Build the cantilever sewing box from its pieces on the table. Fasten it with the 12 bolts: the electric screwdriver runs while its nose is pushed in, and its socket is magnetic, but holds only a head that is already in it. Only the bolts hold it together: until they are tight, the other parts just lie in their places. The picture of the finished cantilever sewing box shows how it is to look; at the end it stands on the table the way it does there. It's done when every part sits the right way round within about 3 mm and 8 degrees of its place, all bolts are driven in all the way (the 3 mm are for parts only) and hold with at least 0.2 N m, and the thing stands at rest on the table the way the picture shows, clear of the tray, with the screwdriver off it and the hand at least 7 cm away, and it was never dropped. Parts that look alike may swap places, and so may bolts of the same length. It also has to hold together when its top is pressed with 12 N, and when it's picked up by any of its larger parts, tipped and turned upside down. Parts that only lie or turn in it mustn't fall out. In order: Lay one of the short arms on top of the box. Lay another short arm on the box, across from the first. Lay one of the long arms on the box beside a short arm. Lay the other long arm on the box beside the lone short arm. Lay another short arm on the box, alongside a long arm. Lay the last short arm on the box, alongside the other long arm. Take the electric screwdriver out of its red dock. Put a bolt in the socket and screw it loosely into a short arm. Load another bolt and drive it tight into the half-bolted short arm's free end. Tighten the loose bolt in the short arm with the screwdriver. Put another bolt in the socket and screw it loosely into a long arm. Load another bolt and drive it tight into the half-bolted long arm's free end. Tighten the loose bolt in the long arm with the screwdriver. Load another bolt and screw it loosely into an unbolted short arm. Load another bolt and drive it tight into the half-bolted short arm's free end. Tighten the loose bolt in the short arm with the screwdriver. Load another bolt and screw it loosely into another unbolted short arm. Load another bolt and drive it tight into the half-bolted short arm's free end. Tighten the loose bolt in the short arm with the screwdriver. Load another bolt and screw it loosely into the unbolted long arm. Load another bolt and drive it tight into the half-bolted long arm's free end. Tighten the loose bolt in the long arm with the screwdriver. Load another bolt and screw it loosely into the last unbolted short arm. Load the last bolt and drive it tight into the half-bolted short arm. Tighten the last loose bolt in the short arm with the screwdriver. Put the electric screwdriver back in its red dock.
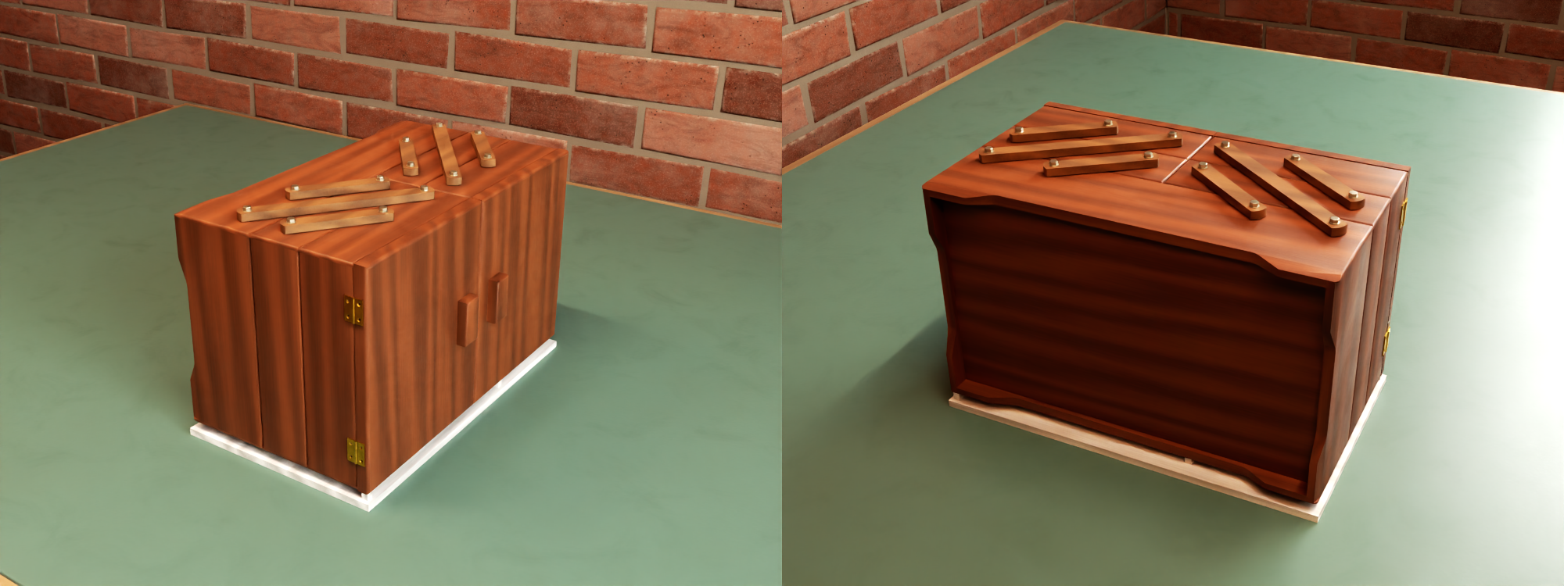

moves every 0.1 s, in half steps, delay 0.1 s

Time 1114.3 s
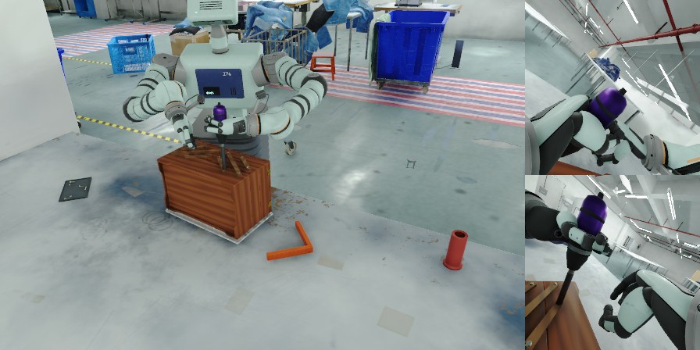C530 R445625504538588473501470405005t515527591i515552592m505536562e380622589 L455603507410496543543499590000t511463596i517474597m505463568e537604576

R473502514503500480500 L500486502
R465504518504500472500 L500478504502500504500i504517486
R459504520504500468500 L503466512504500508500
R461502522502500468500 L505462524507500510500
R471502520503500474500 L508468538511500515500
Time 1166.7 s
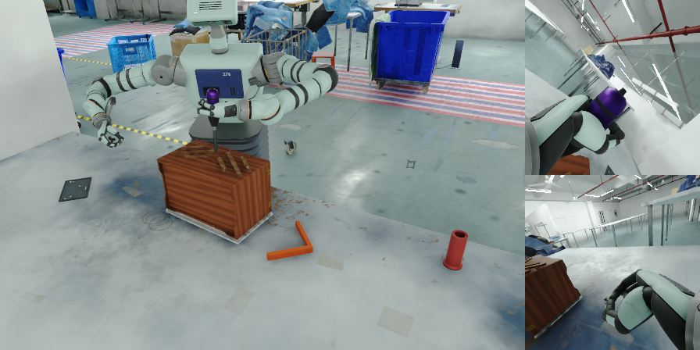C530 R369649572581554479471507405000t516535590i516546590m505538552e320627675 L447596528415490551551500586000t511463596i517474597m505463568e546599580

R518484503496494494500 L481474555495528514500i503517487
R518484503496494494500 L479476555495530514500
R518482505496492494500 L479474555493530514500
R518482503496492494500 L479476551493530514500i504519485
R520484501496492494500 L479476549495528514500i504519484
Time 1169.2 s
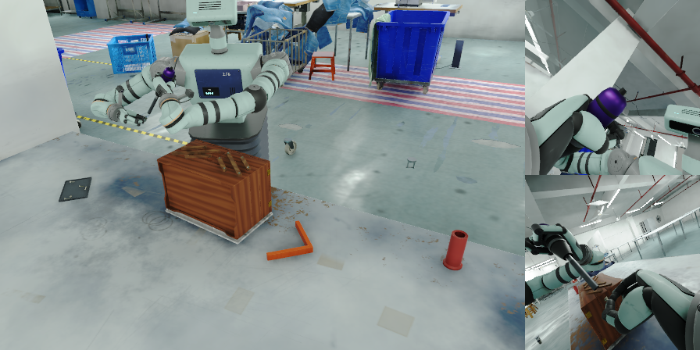C530 R395629573596528504506492401000t516535590i516546590m505538552e325642660 L418589576521486597583555490000t511463596i517474597m505463568e487612574

R502496502 L504496504
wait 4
Li503517487
hold
hold
Li504519484
hold
hold
Li504518485
hold
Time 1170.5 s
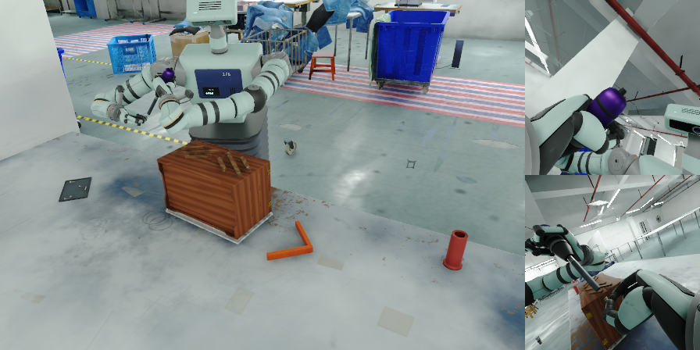C530 R395629573596528504506492401000t516535590i516546590m505538552e325642660 L418589576521486597583555490000t511463596i517474597m505463568e486612574

Li504517486
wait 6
Li503517487
hold
hold
Li504519484
hold
hold
Li504518485
hold
Li504517486
hold
hold
hold
L502498506
L500500506
L498502506
L498504506i503517487
L498504506
L500502506
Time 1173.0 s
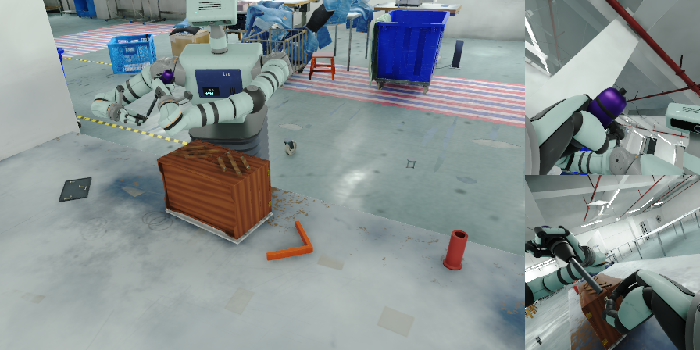C530 R395629573596528504506492401000t516535590i516546590m505538552e325642660 L417591576521486597583555490000t511463596i517473598m505463568e485613575

Li504519484
hold
hold
Li504518485
hold
Li504517486
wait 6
Ri502491496 Li503517487
hold
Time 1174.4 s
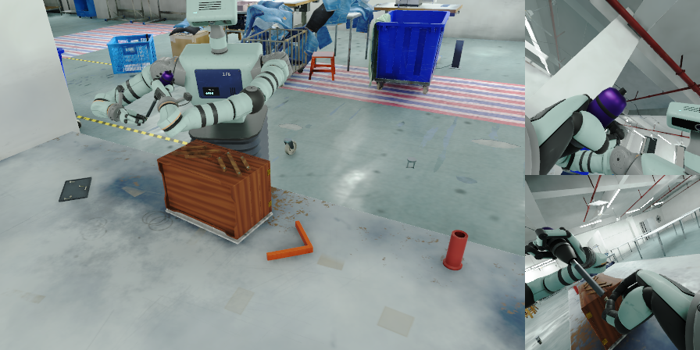C530 R395629573596528504506492401000t516535590i516546591m505538552e325642660 L417591577521486597583555490000t511463596i517474597m505463568e485613575

hold
Li504519484
hold
hold
Li504518485
hold
Li504517486
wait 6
Li503517487
hold
hold
Li504519484
hold
hold
Li504518485
hold
Rt500511491 Li504517486
hold
hold
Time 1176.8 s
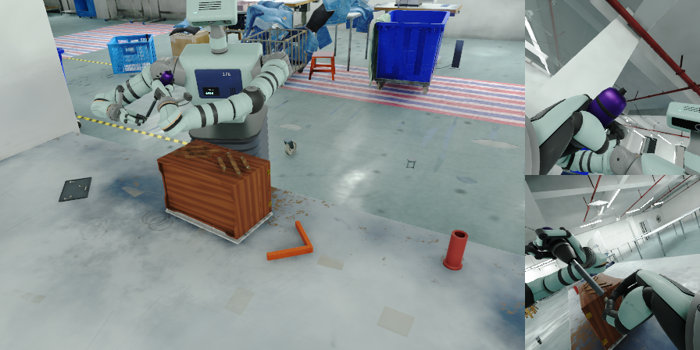C530 R395629573596528504506492401000t516535590i516546591m505538552e325642660 L417591577521486597583555490000t511463596i517474597m505463568e485613575

hold
hold
hold
Rt501511492 L502496506
L498496508i503517487
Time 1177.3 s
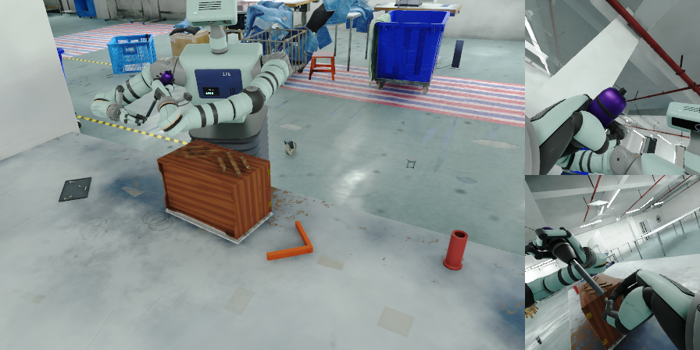C530 R395629573596528504506492401000t515535590i516546591m505538552e325642660 L417591577521486597583555490000t511463596i517474597m505463568e485613575

L495498512
L497500510
L500500506i504519484
L502500504
L502500504
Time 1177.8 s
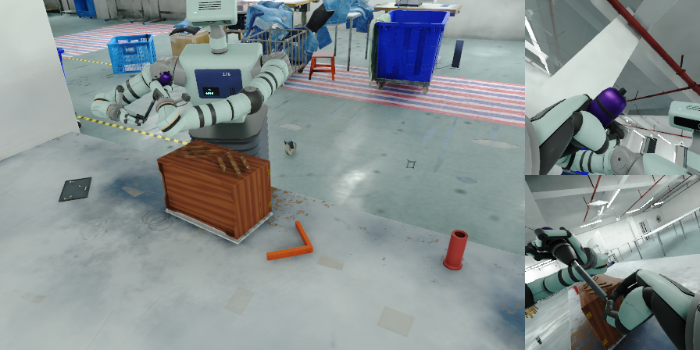C530 R395629573596528504506492401000t515535590i516546591m505538552e325642660 L415592578521486597583555490000t511463596i517473598m505463568e484613575

Ri502491495 L502500504i504518485
hold
L500496508i504517486
L501494512
L501494514
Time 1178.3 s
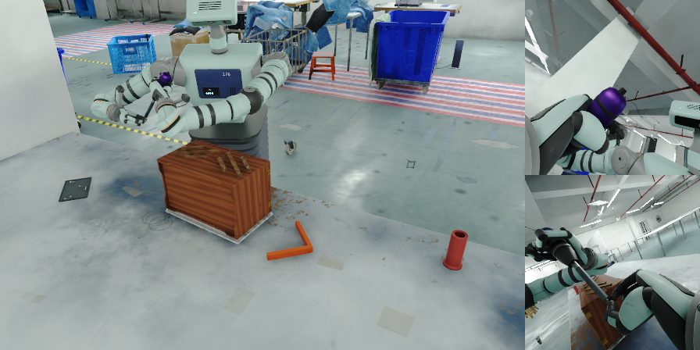C530 R395629573596527504506492401000t514535589i516546591m505538552e325642660 L415593578521487597583555490000t511463596i517474597m505463568e483614576

Rt503511492 L501492512
L502494508
hold
hold
Li503517487
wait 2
Li504519484
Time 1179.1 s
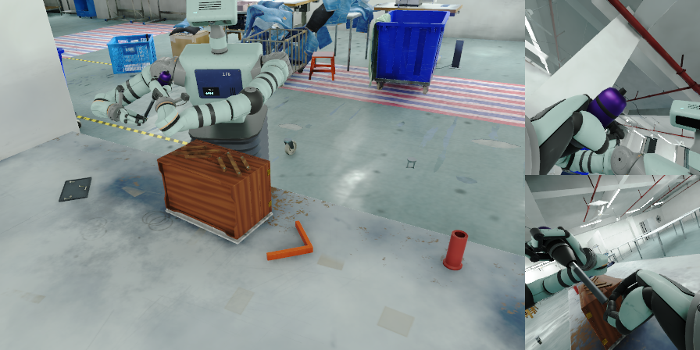C530 R395629573596528504506492401000t514535589i516546591m505538552e325642660 L414592579521486597583555490000t511463596i517474597m505463568e484614575

hold
hold
Li504518485
hold
Rt504511492 Li504517486
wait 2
L506494504
L508492502
L510488499
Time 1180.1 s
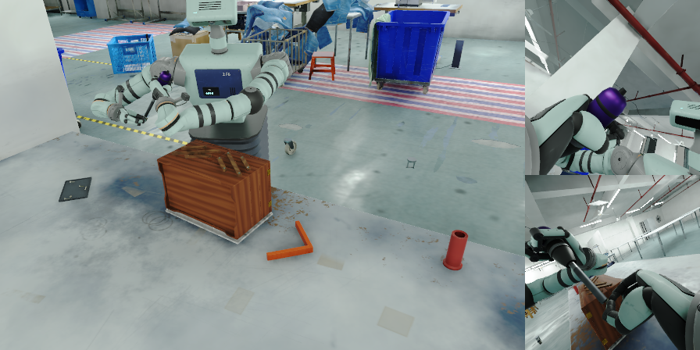C530 R395629573596528504506492401000t515535590i516546591m505538552e325642660 L415592579521486597583555490000t511463596i517474597m505463568e484614575

L512486499
L512484501i503517487
L512482501
L510486501
L508490502i504519484
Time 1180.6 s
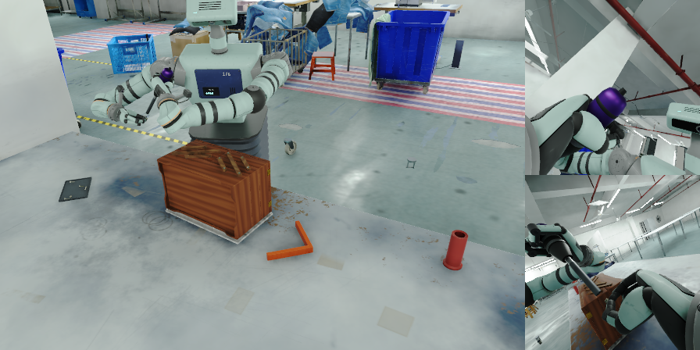C530 R395629573596528504506492401000t515535590i516546591m505538552e325642660 L417589578521486597583555490000t511463596i517473598m505463568e486612574

hold
Ri502491494 L504494504
Li504518485
hold
Li504517486
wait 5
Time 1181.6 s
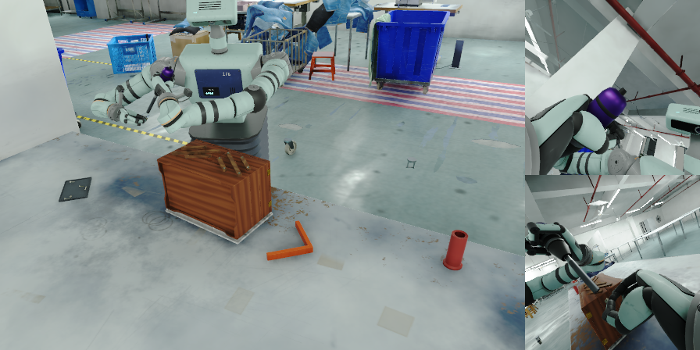C530 R395629573596528504506492401000t515535589i516546591m505538552e325642660 L417589578521486597583555490000t511463596i517473598m505463568e487612574

hold
Li503517487
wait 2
Li504519484
Rt503511493
hold
Li504518485
hold
Li504517486
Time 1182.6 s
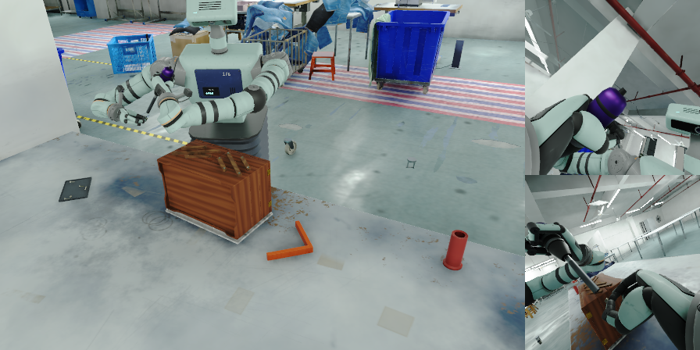C530 R395629573596528504506492401000t515535590i516546591m505538552e325642660 L417589578521486597583555490000t511463596i517474597m505463568e487612574

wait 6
Li503517487
hold
hold
Li504519484
hold
hold
Li504518485
hold
Li504517486
hold
hold
hold
L504500502
L504504502
L504506500
L504508498i503517487
L502508500
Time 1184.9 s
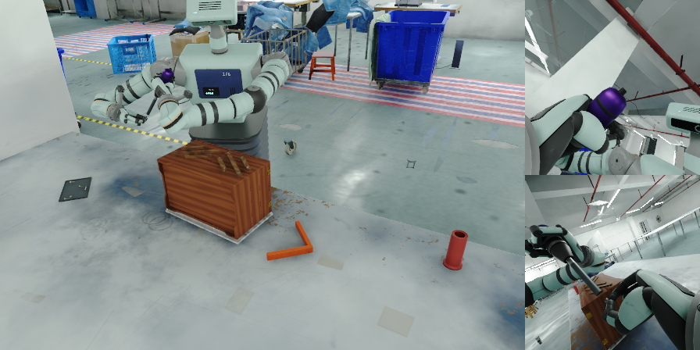C530 R395629573596528504506492401000t515535590i516546591m505538552e325642660 L417591577521486597583555490000t511463596i517474597m505463568e486613575

L502504502
L504500504i504519484
hold
hold
Li504518485
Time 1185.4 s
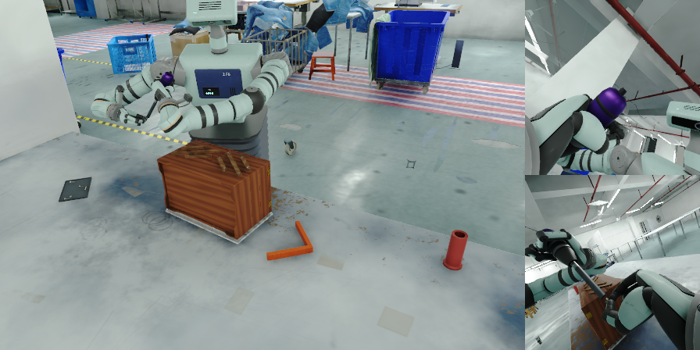C530 R395629573596528504506492401000t515535590i516546591m505538552e325642660 L417592577521486597583555490000t511463596i517473598m505463568e485613575

hold
Li504517486
hold
hold
hold
hold
hold
hold
Li503517487
hold
hold
Li504519484
hold
hold
Li504518485
hold
Li504517486
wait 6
Li503517487
hold
hold
Li504519484
hold
hold
Li504518485
L498496506
L496496508i504517486
L498498508
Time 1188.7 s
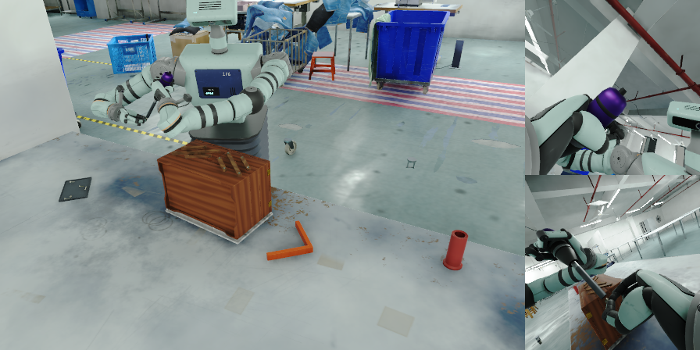C530 R395629573596528504506492401000t515535590i516546591m505538552e325642660 L416592577521486597583555490000t511463596i517474597m505463568e484613575

L500500506
L500500504
L502500504
hold
L502498506i503517487
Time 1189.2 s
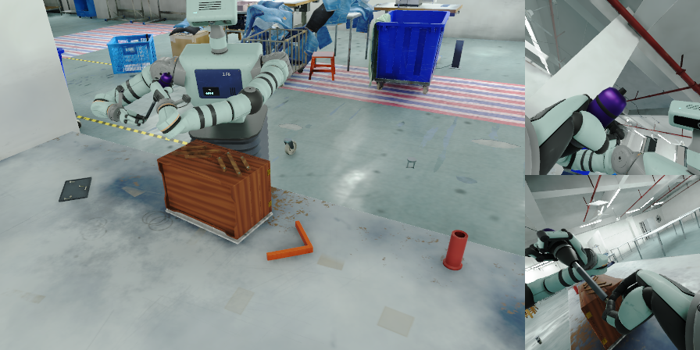C530 R394629573596528504506492401000t515535590i516546591m505538552e325642660 L416593577521487597583555490000t511463596i517474597m505463568e484614575

L500498508
L499496512
L499496514i504519484
L499494514
hold
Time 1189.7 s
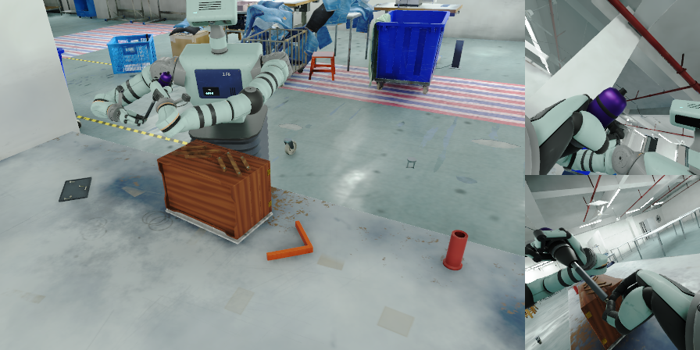C530 R395629573596527504506492401000t515535590i516546591m505538552e325642660 L415593579521487597583555490000t511463596i517473598m505463568e484614575

Li504518485
Ri502491494
Li504517486
L504496506
hold
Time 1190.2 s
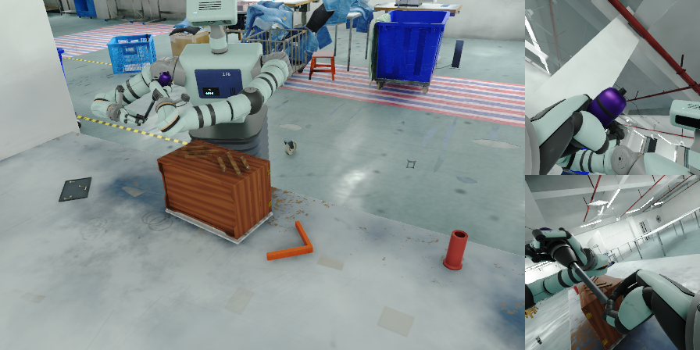C530 R395629573596528504506492401000t515535590i516546591m505538552e325642660 L415593579521486597583555490000t511463596i517474597m505463568e484614575

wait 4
Li503517487
hold
hold
Rt503510494 Li504519484
L506494504
L508492502
Rt502511493 L508490502i504518485
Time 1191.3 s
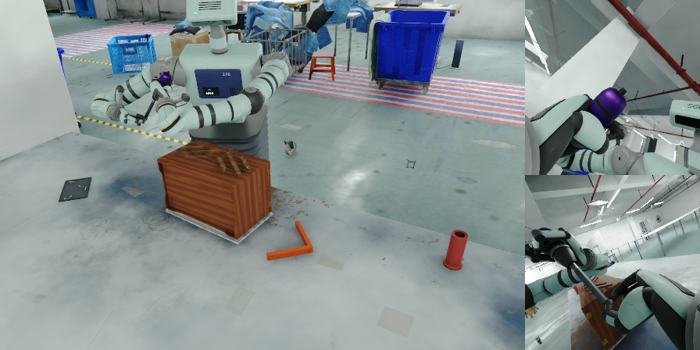C530 R395629573596528504506492401000t517535590i516546591m505538552e325642660 L415593579521486597583555490000t511463596i517474597m505463568e484614575

L510488501
L512486501i504517486
L512484499
L512486499
L510488501
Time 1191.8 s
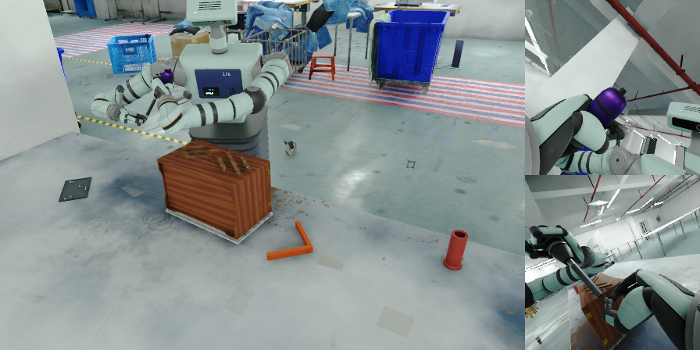C530 R395629573596528504506492401000t517535590i516546591m505538552e325642660 L417590578521486597583555490000t511463596i517474597m505463568e486613574

L508490504
L506492504
Li503517487
hold
hold
Li504519484
hold
hold
Li504518485
hold
Li504517486
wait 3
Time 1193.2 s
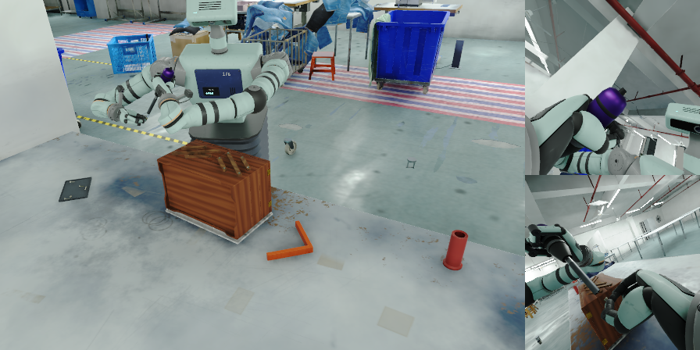C530 R395629573596528504506492401000t517535590i516546591m505538552e325642660 L418589578521486597583555490000t511463596i517474597m505463568e487612574

hold
Rt501511493
hold
Li503517487
hold
hold
Li504519484
hold
Rt500511493
Li504518485
hold
Li504517486
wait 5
Li503517487
hold
hold
Li504519484
hold
L504498504
L504500502i504518485
L502504502
L502506500i504517486
L502504500
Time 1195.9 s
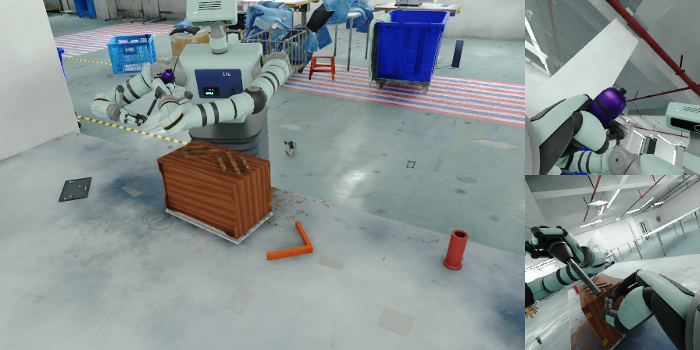C530 R395629573596528504506492401000t517535590i516546591m505538552e325642660 L418591577521486597583555490000t511463596i517474597m505463568e486613575

L502500502
L504498504
hold
hold
Li503517487
hold
hold
Li504519484
hold
hold
Li504518485
hold
Rt499511493 Li504517486
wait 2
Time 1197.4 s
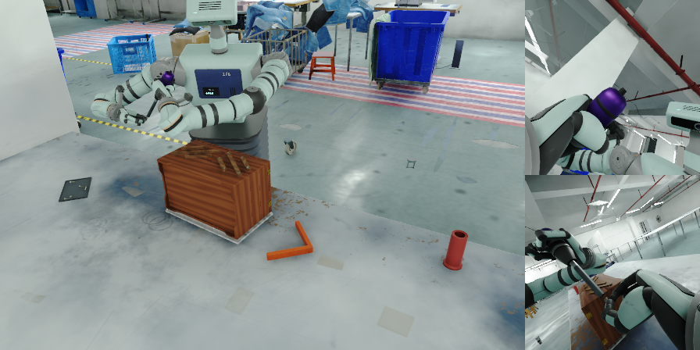C530 R395629573596528504506492401000t516535590i516546591m505538552e325642660 L417592577521486597583555490000t511463596i517474597m505463568e486613575

hold
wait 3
Li503517487
hold
hold
Li504519484
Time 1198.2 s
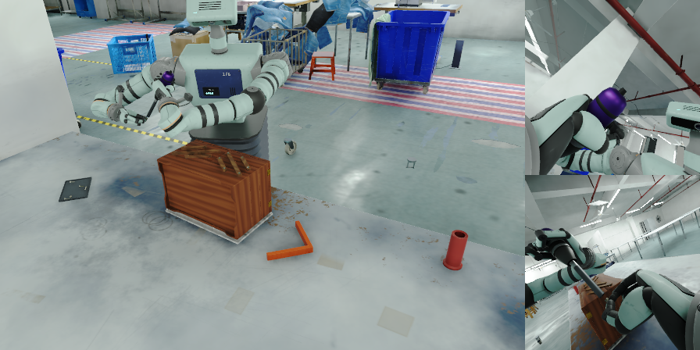C530 R395629573596528504506492401000t515535590i516546591m505538552e325642660 L417592577521486597583555490000t511463596i517474597m505463568e486613575

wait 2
Li504518485
hold
L498496506i504517486
L494498508
L494498508
L498498506
L500500506
